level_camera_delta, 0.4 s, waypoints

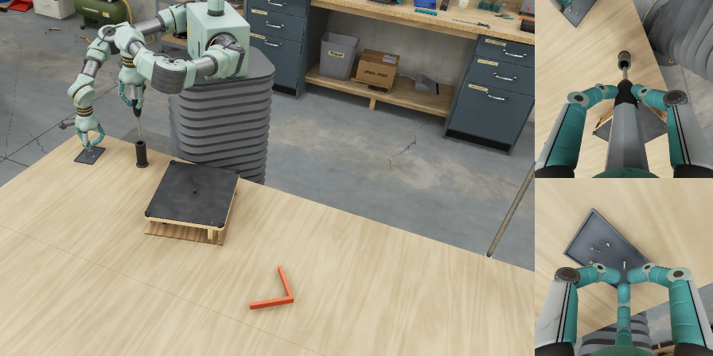R -617 1130 1594, 0 100 0, -3 0 100, 11, tips 0 -14 133, 12 7 133, -12 7 133. L -406 886 1531, 0 100 0, 38 0 93, 23, tips 0 20 146, 14 -9 146, -18 -11 146. Base. Camera 1162, 5 61 79, 100 -8 0

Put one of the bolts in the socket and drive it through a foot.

R500500500500500500501t500500500i500500500m500500500 L500497500500500500485t500480490i478515484m522516485 B500500500
